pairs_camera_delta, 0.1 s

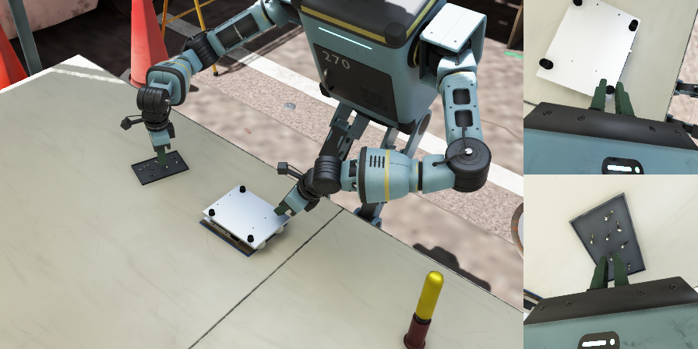R -294 -47 1691, 0 74 67, -32 -63 70, 11. L 52 87 1500, -49 41 77, 52 -56 64, 16. Base. Camera 1136, 0 -74 -67

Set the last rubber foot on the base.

L: position x=-1 y=+2 z=+2 grip=-6
